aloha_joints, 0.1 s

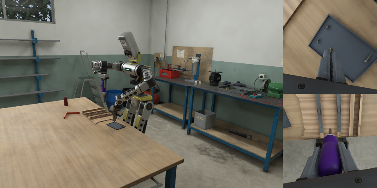R joints 94 14 -82 99 -85 98 75, 387 4 299, 1 0 -100, 18 -98 0, 33. L joints 79 62 -111 92 -76 48 -127, 427 286 59, 3 -35 -94, -53 79 -31, 2. Torso joints 448. Base. Camera 1187 1719 708, -57 -78 -25, -81 58 3
[1.371, 1.082, -1.935, 1.605, -1.327, 0.842, -2.225, 0.02, 1.639, 0.252, -1.426, 1.734, -1.491, 1.718, 1.316, 0.30, 0.448, 0.000, 0.000, 0.000]

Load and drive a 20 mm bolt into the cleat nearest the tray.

[1.249, 1.098, -1.835, 1.592, -1.053, 0.753, -2.230, 0.03, 1.640, 0.188, -1.434, 1.660, -1.504, 1.711, 1.306, 0.22, 0.448, 0.000, 0.000, 0.000]
